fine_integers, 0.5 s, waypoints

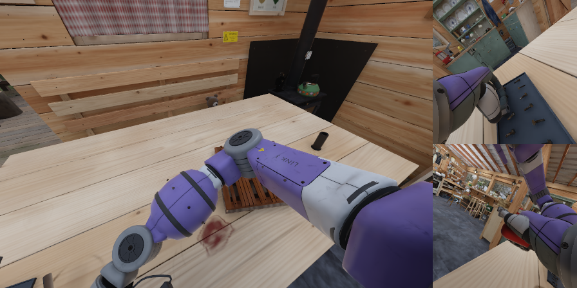R 186 204 94, -41 43 -81, -34 75 57, 0, tips 67 94 79, 21 46 85, 5 41 79, -11 38 72. L 388 467 -2, 2 16 -99, -10 -98 -16, 0, tips 17 -40 105, 19 -54 107, 7 -44 66, -10 -42 59. Base. Head -28 41. Camera 175 -40 513, 67 -35 -65, -46 -89 0
18630,20388,9374,6609,-26411,-7729,0,6739,9444,7862,2132,4572,8470,495,4080,7880,-1148,3782,7155,38761,46719,-213,-29732,1508,-196,0,1744,-4033,10452,1911,-5358,10702,653,-4408,6593,-1022,-4184,5871,0,0,0,-4829,7125

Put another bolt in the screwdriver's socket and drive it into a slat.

18681,20410,9417,6656,-26481,-7729,0,6355,9624,7937,2133,4394,7759,556,4258,7136,-1148,3930,6462,38668,46757,273,-29710,1496,-148,0,1841,-4227,10442,1947,-5140,10589,653,-4394,6672,-1024,-4226,5845,-12,0,0,-4820,7127
